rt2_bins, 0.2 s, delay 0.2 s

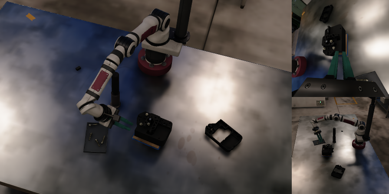R 467 13 114, -32 59 -74, 85 -17 -50, 12. Camera 1371 277 1568, -59 -13 -80, -29 96 5

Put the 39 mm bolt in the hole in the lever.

0 135 116 120 98 134 96 218
